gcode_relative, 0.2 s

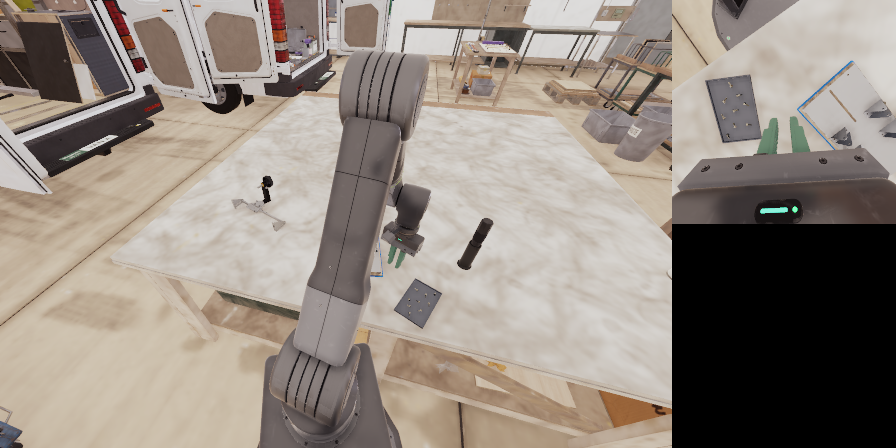R 387 -259 106, -10 11 -99, 75 66 0, 16. Base. Camera -87 -12 735, 73 -10 -68, -13 -99 0

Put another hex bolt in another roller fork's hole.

G91 G1 X-19.3 Y-18.9 Z-5.6 A5.6 B5.2 C6.4 S16.2
